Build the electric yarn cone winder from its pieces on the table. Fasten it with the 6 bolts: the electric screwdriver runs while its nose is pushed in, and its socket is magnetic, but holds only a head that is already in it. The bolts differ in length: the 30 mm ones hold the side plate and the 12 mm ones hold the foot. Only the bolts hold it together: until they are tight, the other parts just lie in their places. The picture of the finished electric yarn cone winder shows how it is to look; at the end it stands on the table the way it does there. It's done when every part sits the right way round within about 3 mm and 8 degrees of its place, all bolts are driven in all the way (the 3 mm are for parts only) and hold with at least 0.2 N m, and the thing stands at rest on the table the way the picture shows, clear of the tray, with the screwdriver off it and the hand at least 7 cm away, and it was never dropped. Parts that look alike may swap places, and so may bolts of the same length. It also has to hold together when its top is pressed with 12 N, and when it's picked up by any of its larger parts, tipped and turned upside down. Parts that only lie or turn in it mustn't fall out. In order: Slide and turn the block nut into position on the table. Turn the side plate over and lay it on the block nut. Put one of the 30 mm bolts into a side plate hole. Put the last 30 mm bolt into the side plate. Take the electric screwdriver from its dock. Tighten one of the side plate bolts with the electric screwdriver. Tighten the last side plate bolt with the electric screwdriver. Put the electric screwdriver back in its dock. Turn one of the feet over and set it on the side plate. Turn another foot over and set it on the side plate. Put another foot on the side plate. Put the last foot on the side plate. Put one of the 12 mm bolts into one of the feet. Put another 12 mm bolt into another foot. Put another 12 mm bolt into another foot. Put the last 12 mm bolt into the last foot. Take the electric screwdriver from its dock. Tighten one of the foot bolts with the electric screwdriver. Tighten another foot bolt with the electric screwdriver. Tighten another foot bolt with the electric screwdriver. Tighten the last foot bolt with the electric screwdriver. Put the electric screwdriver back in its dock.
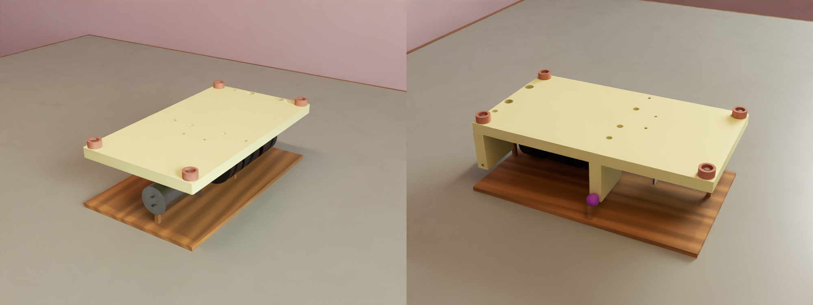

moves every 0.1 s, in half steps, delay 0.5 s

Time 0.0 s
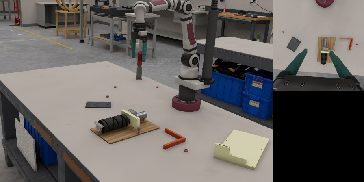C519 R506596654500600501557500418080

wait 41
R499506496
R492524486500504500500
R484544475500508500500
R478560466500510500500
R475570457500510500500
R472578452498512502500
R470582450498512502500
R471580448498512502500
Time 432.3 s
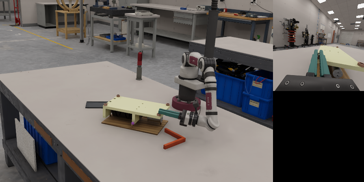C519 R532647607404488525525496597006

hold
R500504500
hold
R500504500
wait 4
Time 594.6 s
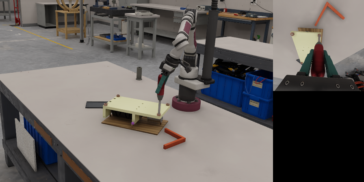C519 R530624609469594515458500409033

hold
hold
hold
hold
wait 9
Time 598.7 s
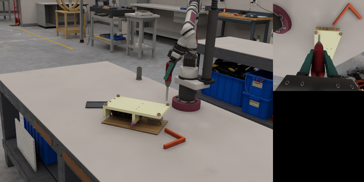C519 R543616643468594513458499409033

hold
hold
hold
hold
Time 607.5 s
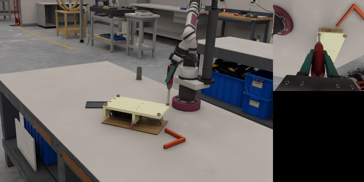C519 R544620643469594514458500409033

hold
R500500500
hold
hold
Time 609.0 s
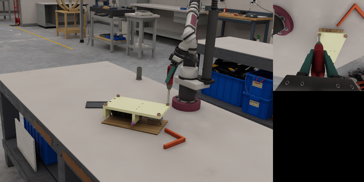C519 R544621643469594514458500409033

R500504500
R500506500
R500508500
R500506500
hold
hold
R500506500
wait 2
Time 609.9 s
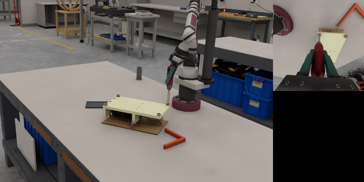C519 R544622644469594515458500409033

hold
R498506500
hold
hold
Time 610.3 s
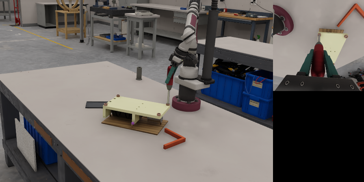C519 R545622644469594515458500409033

hold
R498506500
hold
hold
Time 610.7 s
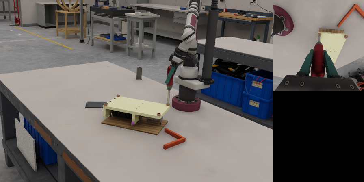C519 R545622643469594514458500409033

hold
hold
hold
hold
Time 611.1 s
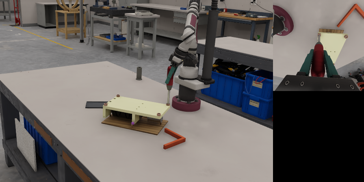C519 R545622643469594515458500409033

R498506498
hold
R498506498
hold
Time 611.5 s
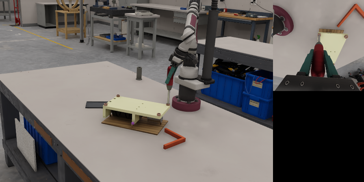C519 R545622643469594515458500409033

hold
hold
R498508500
hold
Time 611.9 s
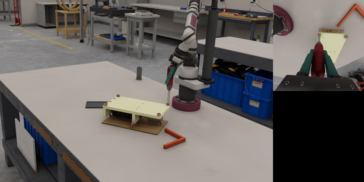C519 R545622643469594515458501409033

hold
hold
hold
hold
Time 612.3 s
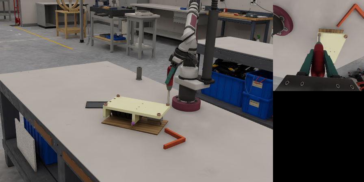C519 R544622643469594515458500409033

hold
hold
R500506500
hold
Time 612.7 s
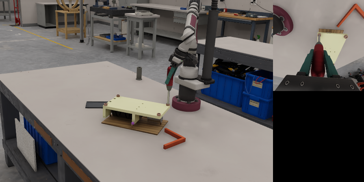C519 R544623643469594515458500409033

hold
R498506500
hold
hold
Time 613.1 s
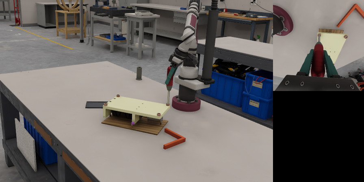C519 R544623643469594515458500409033

hold
R500506500
hold
R498506500
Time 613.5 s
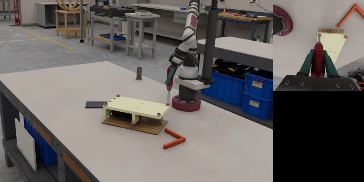C519 R544623643469594515458500409033

R498506500
hold
hold
hold
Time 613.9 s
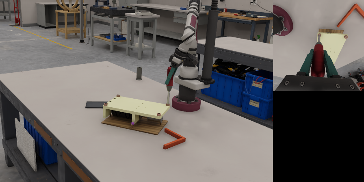C519 R545623643469594515458500409033

R498506500
hold
R500506500
hold
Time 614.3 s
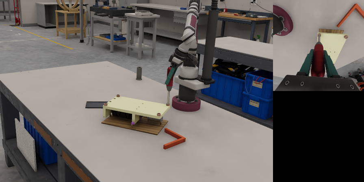C519 R544623643469594515458500409033

hold
R498506500
hold
hold
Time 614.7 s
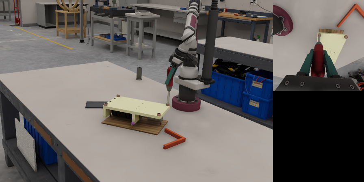C519 R544623643469594515458500409033

hold
R498506500
hold
hold
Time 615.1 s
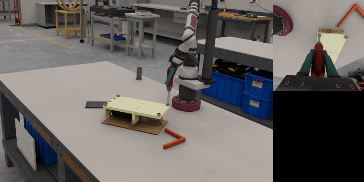C519 R544623643469594515458500409033

R500506500
hold
hold
R498506500
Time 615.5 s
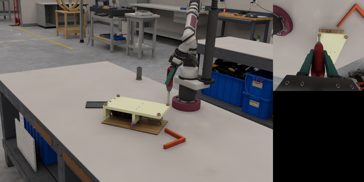C519 R544623643469594515458501409033

hold
hold
hold
hold
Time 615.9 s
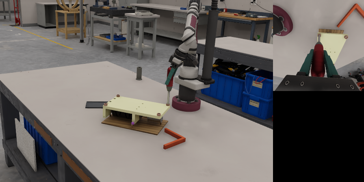C519 R545624643469594515458500409033

hold
hold
hold
hold
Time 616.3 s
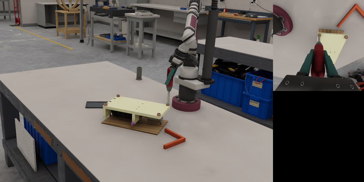C519 R544624643469594515458500409033

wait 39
R498502500
R494492501
R486482501
R469480505
R448476507501502506500
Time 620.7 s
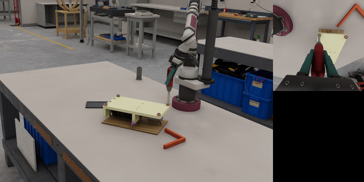C519 R544624643469594515458500409033

R427482511501504504500
R409488520500504502500
R399492529500504502500
R398494537501504504500
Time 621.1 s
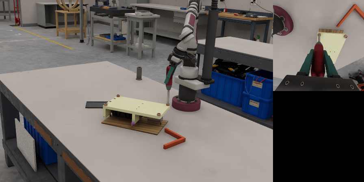C519 R542621643471595514458500409033

R400496545501504504500
R403496552501504504500
R407496556502504502500
R410496561502504502500
